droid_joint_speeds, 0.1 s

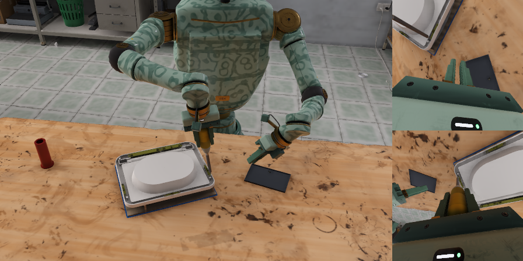R joints 102 27 -93 83 130 -99 81, 549 -103 203, -4 15 -99, 8 -98 -16, 33. L joints 53 20 -39 82 111 -111 104, 520 66 93, -14 -59 -80, -52 73 -45, 11. Torso joints 284. Base. Camera 1461 -178 937, -80 4 -60, 5 100 0

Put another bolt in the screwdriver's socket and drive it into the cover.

[0.00, 0.00, 0.00, 0.00, 0.00, 0.00, 0.00, 1.00, 0.00, 0.04, 0.00, 0.13, -0.05, -0.20, -0.88, 0.90, 0.000, 0.000, 0.000, 0.00]
